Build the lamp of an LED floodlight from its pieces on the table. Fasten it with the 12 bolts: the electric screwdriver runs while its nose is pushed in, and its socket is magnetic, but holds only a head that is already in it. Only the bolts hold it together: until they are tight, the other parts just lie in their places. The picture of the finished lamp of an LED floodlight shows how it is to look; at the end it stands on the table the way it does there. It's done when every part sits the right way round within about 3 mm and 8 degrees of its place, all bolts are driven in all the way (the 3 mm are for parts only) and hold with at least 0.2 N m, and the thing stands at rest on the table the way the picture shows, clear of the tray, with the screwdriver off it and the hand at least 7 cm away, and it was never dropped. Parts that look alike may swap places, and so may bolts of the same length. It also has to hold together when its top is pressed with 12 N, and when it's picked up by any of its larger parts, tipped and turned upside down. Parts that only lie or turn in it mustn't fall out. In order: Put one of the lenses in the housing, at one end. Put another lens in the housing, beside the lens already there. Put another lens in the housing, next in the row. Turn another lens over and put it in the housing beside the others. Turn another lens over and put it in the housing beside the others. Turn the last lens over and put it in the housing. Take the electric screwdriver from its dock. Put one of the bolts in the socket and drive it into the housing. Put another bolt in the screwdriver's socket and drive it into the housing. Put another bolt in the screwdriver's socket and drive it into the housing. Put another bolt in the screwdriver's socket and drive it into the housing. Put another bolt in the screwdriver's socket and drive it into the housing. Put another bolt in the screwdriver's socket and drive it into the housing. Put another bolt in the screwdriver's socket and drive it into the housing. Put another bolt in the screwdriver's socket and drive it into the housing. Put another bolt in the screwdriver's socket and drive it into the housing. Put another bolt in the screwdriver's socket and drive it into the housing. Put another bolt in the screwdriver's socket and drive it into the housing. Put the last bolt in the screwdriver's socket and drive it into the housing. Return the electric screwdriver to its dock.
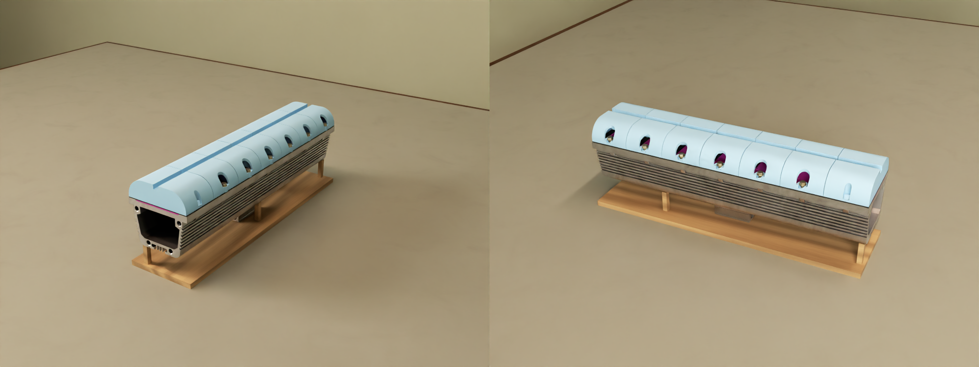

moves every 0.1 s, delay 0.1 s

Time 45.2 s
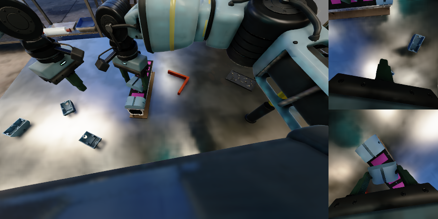C559 R474584327500600501408500538076e548527306 L426579317501600500463501407000e378522257

R499502501500482500500
R500501500500491500500
R500501500
hold
R500500500500500500500
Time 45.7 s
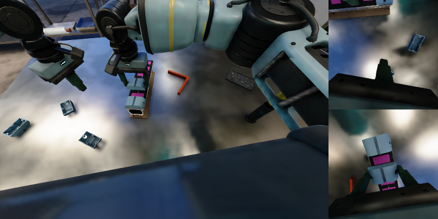C559 R474585327500600501400500508076e548527306 L426579317501600500463501407000e378522257

hold
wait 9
R500502498
R500504495
R500507492
R499510489
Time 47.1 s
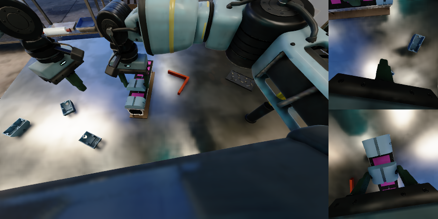C559 R474586326500600501400500508076e548527306 L426579317501600500463501407000e378522257

R500511489
R500510491
R500508495
R500507497
R500506499
